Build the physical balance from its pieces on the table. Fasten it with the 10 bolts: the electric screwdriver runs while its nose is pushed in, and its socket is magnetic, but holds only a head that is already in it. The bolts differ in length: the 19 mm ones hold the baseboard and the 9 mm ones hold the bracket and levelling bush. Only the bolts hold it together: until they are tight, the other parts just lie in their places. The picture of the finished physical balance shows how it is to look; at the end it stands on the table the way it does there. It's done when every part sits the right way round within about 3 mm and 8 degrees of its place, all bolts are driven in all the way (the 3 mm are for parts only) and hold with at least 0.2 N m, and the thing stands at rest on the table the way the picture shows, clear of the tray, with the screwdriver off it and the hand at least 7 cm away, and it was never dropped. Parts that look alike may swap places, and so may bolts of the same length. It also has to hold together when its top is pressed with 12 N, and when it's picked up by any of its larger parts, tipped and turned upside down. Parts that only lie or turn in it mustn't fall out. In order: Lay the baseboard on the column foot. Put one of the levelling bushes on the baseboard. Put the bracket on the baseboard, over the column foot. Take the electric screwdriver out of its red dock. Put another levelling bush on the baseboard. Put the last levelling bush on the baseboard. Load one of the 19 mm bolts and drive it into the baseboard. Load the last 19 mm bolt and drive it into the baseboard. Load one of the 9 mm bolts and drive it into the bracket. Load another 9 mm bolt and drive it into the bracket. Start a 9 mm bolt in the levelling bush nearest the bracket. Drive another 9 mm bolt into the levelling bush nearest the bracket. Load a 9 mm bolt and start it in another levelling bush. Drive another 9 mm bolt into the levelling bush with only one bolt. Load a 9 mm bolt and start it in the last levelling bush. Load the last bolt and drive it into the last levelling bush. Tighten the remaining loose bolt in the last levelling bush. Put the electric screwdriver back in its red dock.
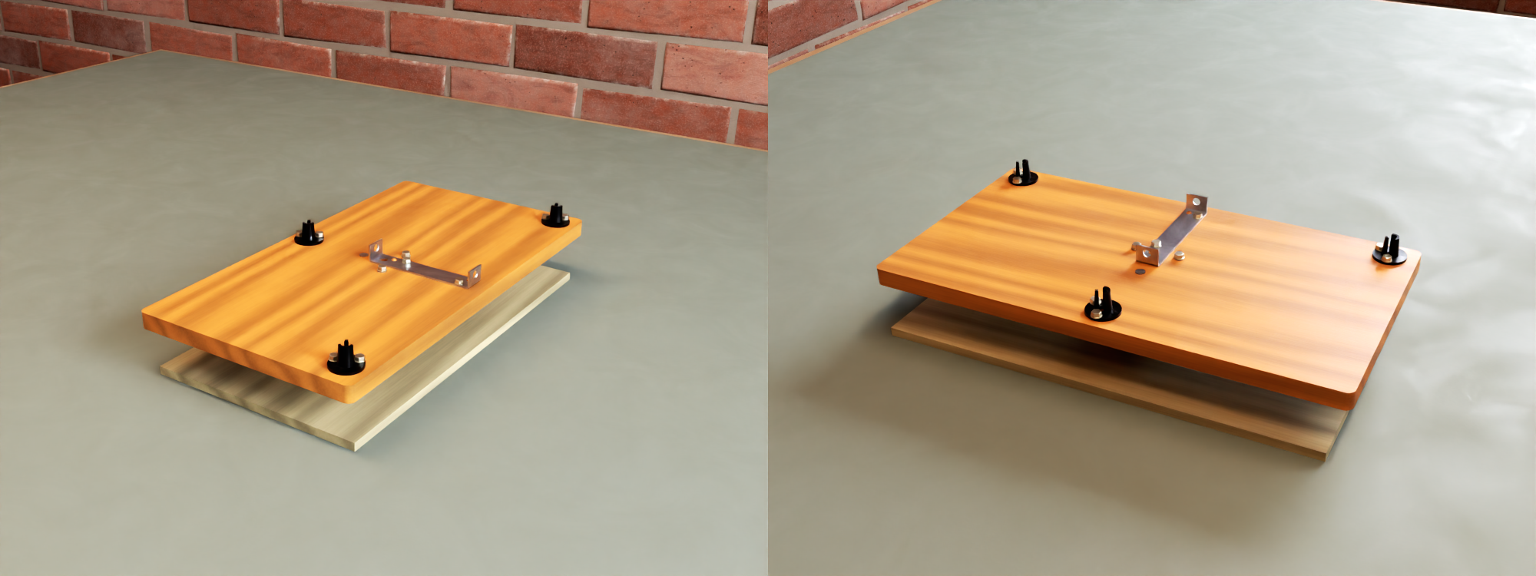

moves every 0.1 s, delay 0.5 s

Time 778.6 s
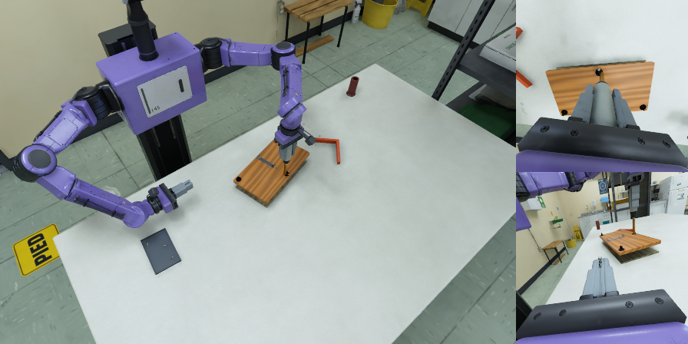C552 R442740427577503564564499423003e343674395 L532723447500600499420499441032e528674528

hold
L501504500
hold
hold
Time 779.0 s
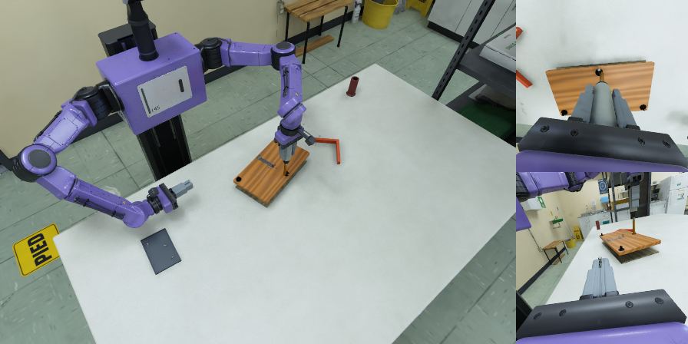C552 R442740427577503564564499423003e343674395 L532723447500600499420499441032e528674528

L500504500
hold
L500504501
hold
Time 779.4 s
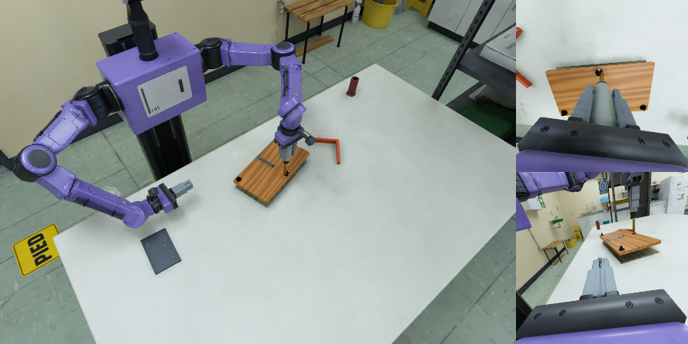C552 R442740427577503564564499423003e343674395 L532723447500600499420499441032e528674528

L500504500500501500500
hold
hold
hold
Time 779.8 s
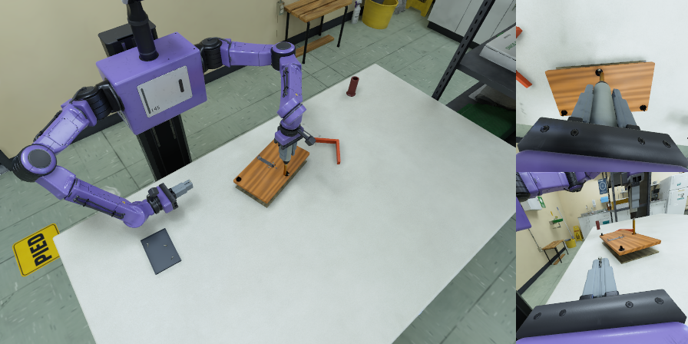C552 R442740427577503564564499423003e343674395 L531723447500600498420499440032e528674529

hold
hold
hold
hold
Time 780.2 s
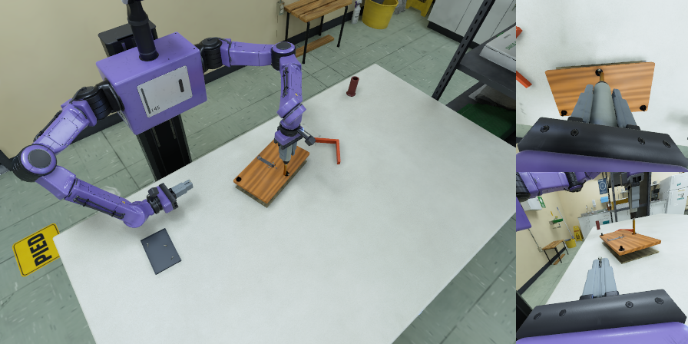C552 R442740427577503564564499423003e343674395 L531723447500600498420499440032e528674529

hold
hold
hold
hold
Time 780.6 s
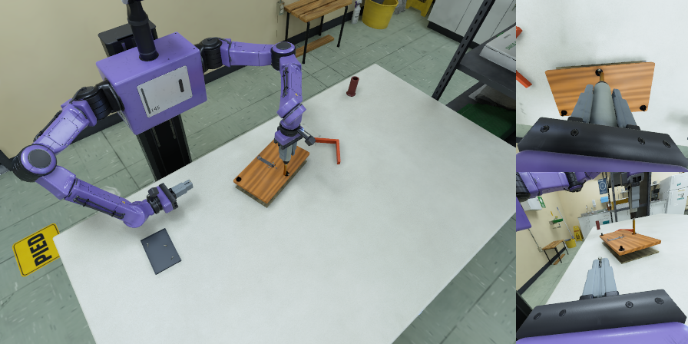C552 R442740427577503564564499423003e343674395 L531723447500600498420499440032e528674529

hold
hold
hold
hold
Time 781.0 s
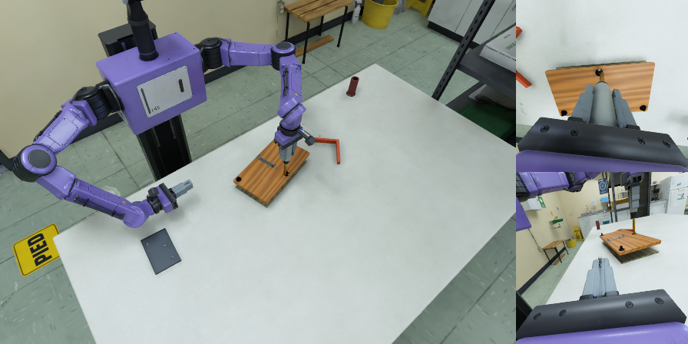C552 R442740427577503564564499423003e343674395 L531723447500600498420499440032e528674529

hold
L501502500500498500500
L501500501500495500500
L501497501500495500500
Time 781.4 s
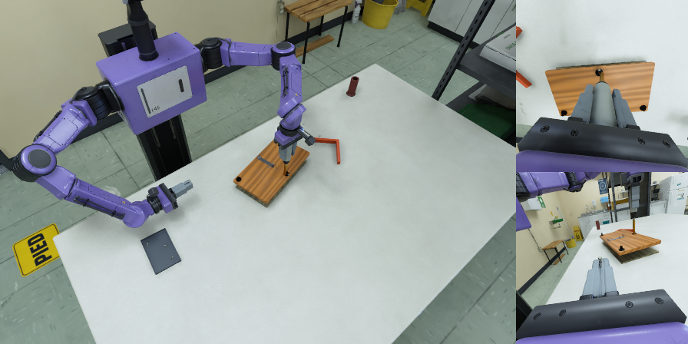C552 R442740427577503564564499423003e343674395 L531723447500600498420499440032e528674529

L500495501
L500491500500499500500
L500486500
L500484500
